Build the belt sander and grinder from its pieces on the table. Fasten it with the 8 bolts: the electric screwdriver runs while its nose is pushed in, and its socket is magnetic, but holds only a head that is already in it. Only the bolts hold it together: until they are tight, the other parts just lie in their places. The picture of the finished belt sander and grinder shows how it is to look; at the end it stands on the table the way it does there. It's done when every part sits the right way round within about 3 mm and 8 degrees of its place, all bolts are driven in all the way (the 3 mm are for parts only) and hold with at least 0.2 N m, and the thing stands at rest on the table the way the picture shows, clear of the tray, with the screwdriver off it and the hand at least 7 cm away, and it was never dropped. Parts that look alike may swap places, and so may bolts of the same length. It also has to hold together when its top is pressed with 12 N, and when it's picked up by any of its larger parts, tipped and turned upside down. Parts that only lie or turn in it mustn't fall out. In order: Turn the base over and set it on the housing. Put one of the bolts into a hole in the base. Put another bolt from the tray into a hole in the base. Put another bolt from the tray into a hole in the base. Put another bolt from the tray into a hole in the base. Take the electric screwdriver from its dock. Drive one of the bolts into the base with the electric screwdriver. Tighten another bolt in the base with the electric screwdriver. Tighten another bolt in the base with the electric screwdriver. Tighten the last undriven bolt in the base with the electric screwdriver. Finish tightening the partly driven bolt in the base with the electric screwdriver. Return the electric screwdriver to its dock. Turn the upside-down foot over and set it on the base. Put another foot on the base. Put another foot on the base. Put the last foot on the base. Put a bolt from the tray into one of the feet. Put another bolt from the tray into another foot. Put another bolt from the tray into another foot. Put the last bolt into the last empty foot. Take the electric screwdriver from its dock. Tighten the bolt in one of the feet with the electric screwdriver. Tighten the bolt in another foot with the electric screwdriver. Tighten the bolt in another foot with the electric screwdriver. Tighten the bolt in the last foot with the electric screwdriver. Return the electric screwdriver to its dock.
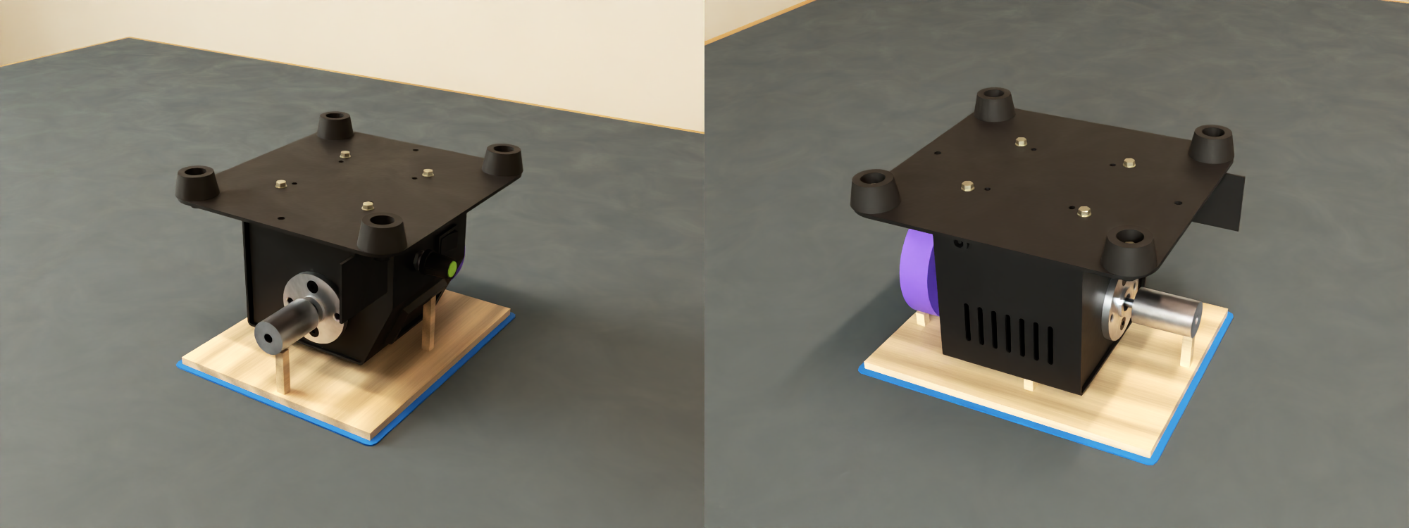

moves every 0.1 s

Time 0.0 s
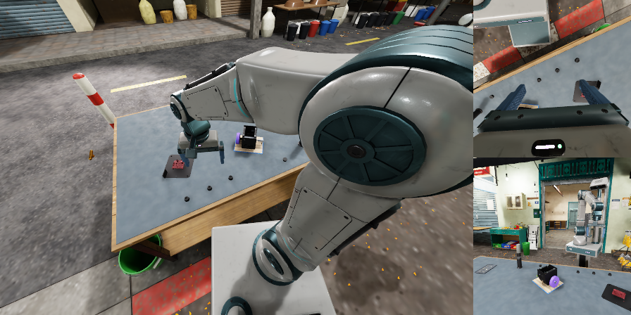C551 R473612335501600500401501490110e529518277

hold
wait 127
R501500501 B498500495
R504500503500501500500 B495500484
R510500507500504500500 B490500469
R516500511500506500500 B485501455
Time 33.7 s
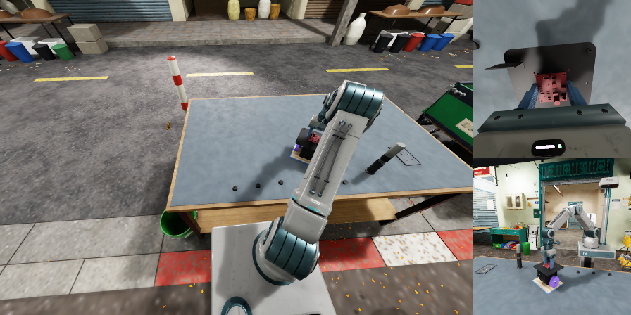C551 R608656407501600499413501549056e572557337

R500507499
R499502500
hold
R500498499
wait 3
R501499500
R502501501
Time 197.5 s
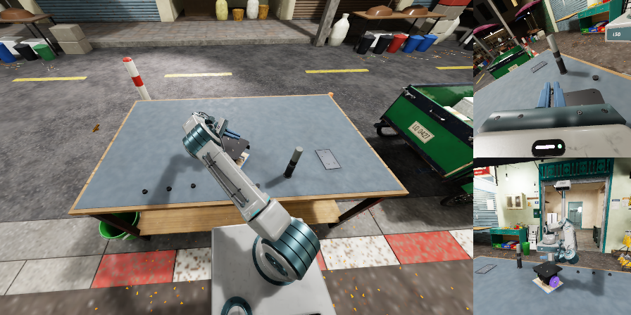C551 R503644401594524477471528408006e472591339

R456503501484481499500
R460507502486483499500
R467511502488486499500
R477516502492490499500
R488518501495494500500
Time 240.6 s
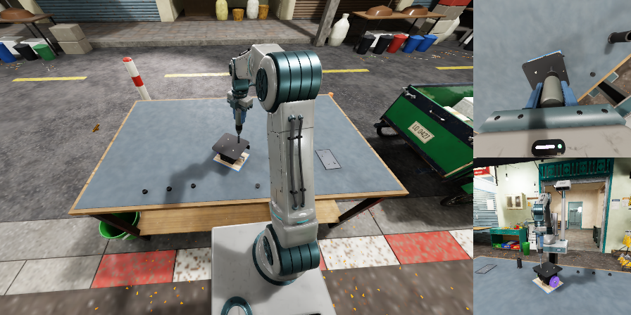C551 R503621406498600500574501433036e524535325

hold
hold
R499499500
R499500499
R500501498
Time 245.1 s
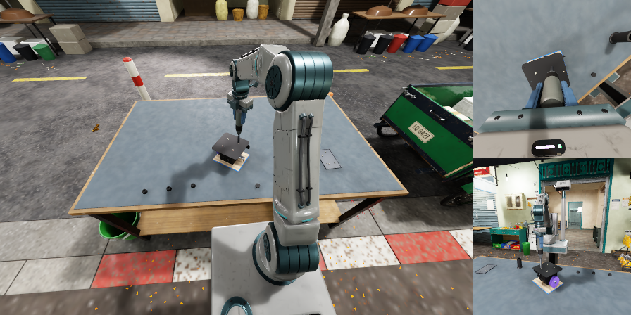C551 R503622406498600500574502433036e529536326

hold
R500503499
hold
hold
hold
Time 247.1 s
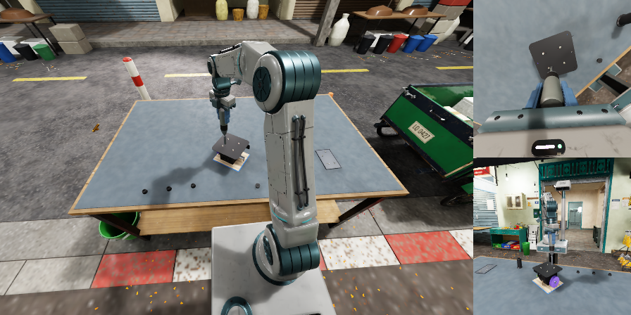C551 R484616399498600499574501433036e522535323

R481501494
R490505497
R497507500
R500504500
hold
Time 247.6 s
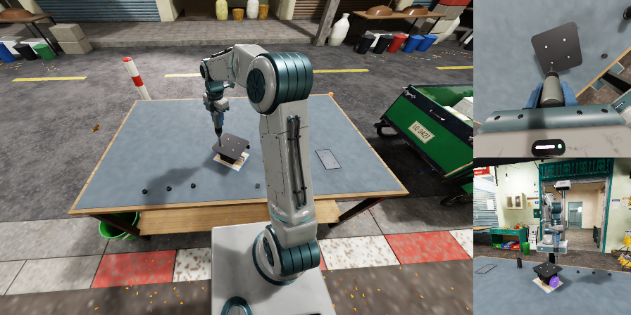C551 R478619398498600499574501433036e520536324

hold
hold
hold
hold
hold
hold
hold
hold
R500499500
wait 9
R501499500
R503499502
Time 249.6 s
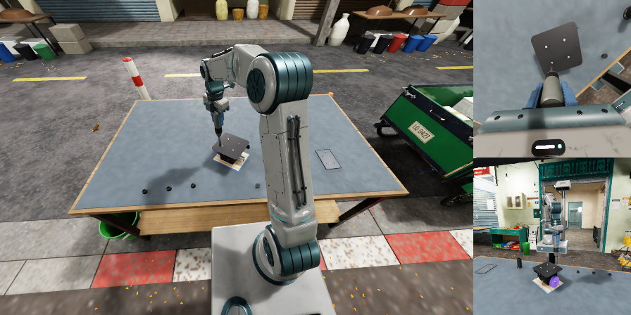C551 R479619398498600499574501433036e520536324

R504500503
R505500504
R504500503
R504500503
R504500503
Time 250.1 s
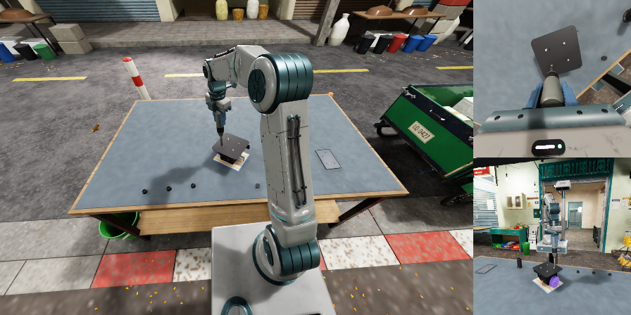C551 R481620400498600499574501433036e520536325

R503499503
R502499503
hold
hold
R501499500
R501500500
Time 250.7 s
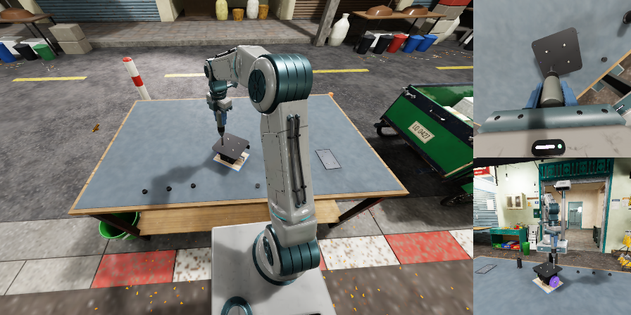C551 R481620401498600499574501433036e521537326

R500501500
hold
R500500499
R500501499
hold
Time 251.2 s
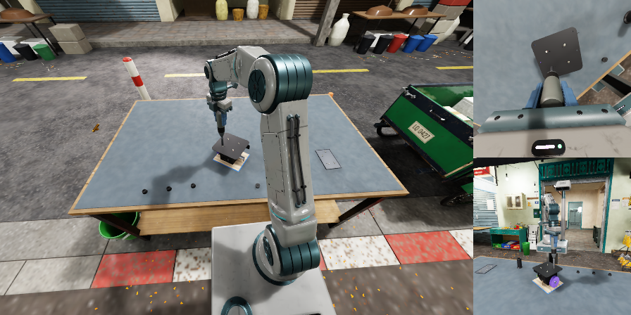C551 R481621401498600499574501433036e521537326

R500499500
hold
hold
hold
hold
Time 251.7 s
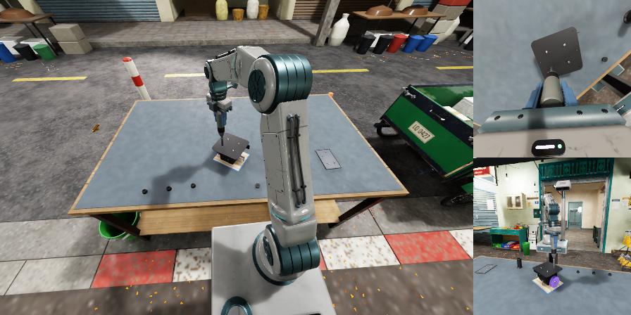C551 R481621401498600499574501433036e521537326

hold
hold
hold
hold
hold
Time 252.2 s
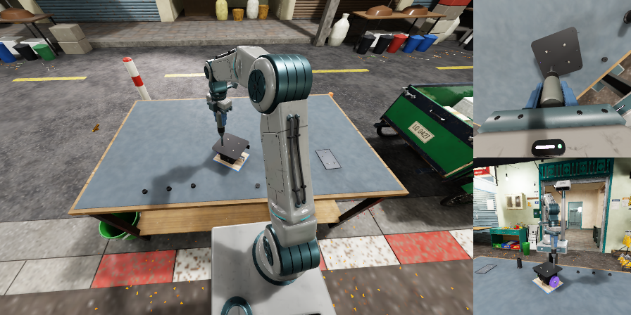C551 R481621401498600499574501433036e521537326

R501499500
R501499501
R501500501
R500501501
R499501500
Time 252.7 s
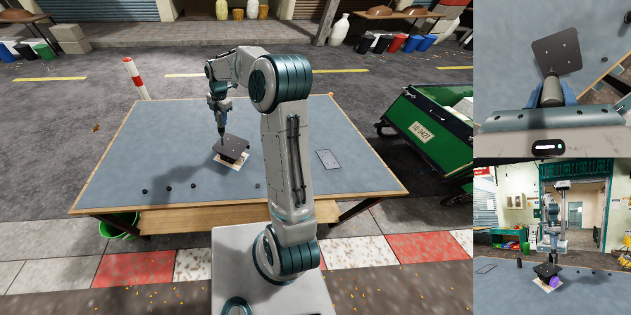C551 R481621401498600499574501433036e521537326

R499501499
R500500499
R501500499
R501500499
R501500500
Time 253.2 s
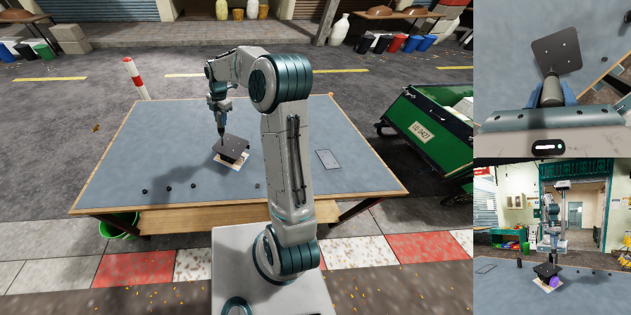C551 R481621401498600499574501433036e521537326

R502500501
hold
hold
R500501501
R499501501
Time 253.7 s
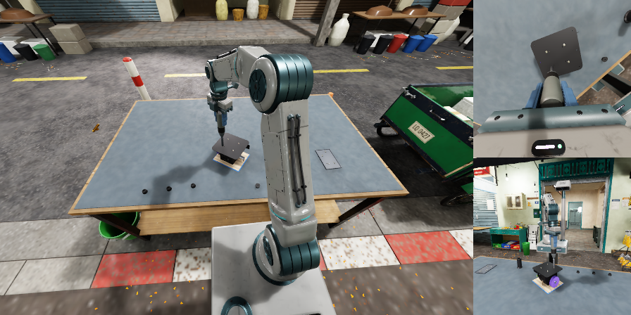C551 R482621401497600499574501433036e521537326

hold
hold
hold
hold
Re506501502
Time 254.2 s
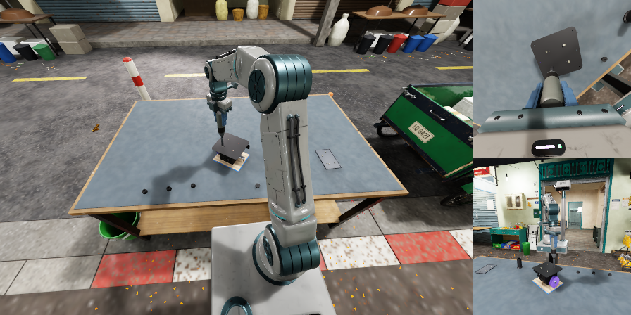C551 R481621401498600499574501433036e521537327

hold
hold
hold
hold
R500502500
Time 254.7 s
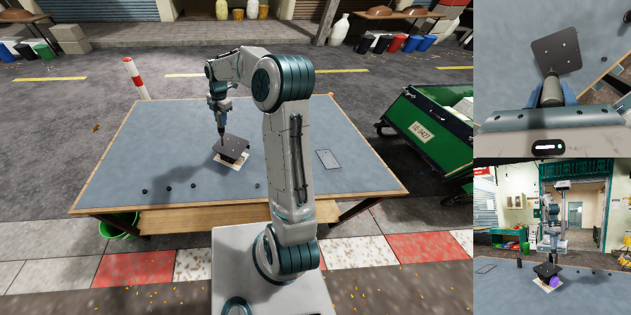C551 R481621401498600499574501433036e522537327

hold
R500502500
R500502501
R500503501
hold
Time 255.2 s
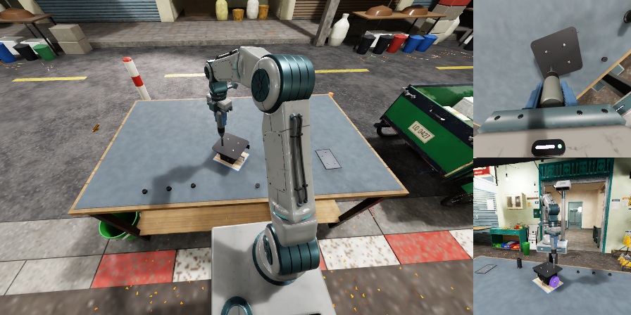C551 R481621401498600499574501433036e522537327

hold
hold
R501503501
hold
hold
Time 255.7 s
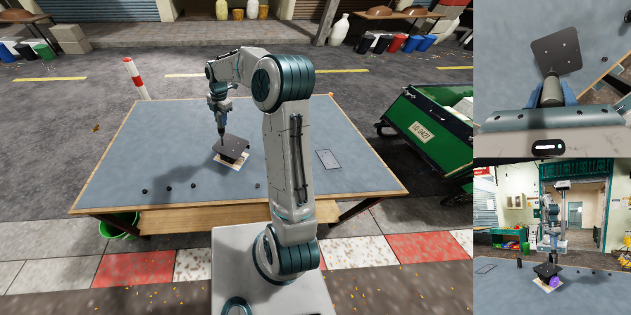C551 R481621401497600499574501433036e522538328

hold
hold
hold
Re503500502
hold
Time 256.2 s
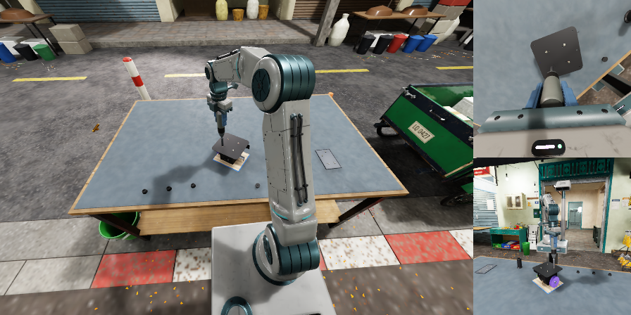C551 R481622401498600499574501433036e523538328

hold
hold
R500500500
R500497501
hold
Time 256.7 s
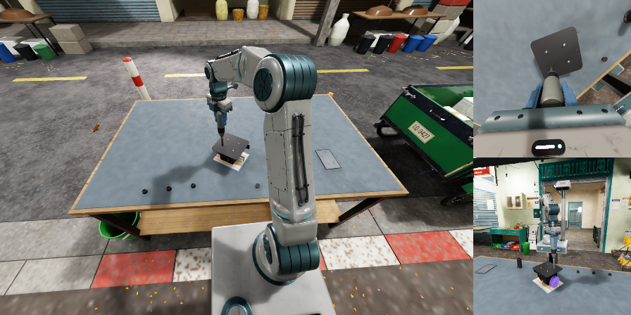C551 R481621401498600499574501433036e523538328

hold
hold
R500499501
hold
R500499500
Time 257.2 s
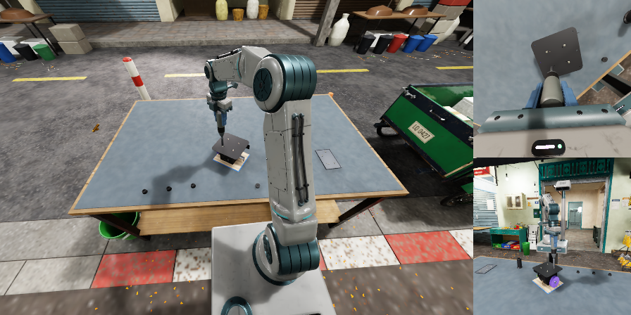C551 R481621401498600499574501433036e523538328

hold
hold
hold
hold
hold
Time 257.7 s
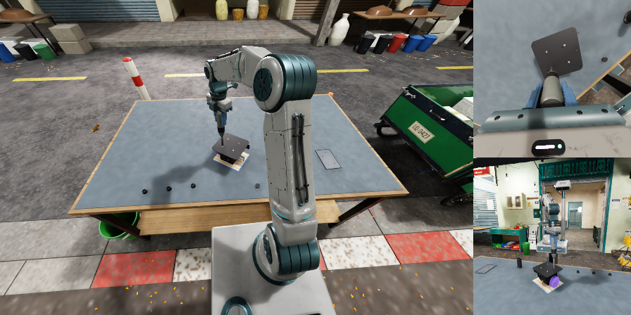C551 R481621401498600499574501433036e523537327

hold
hold
Re503501501
hold
R501499500
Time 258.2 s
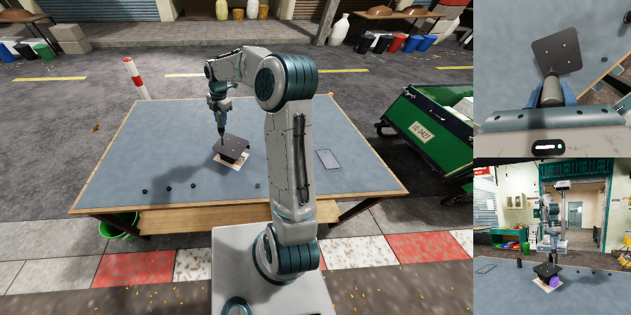C551 R481621401498600499574501433036e524538328

hold
R501500500
R502500500
R502500501
R500501502
